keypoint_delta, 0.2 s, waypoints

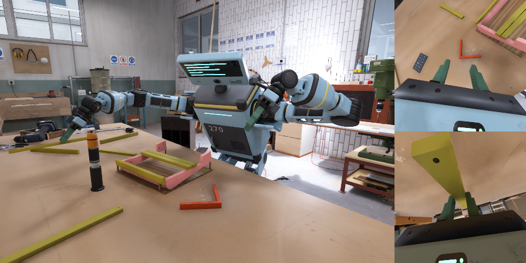R -626 262 1011, -50 74 -45, 60 -8 -80, 26. L 175 144 745, -64 70 -33, 7 48 87, 48. Base. Camera 1153, 0 22 98, 100 0 0

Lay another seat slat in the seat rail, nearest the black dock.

R527462506536504465506505507 L499504510489492503483486507
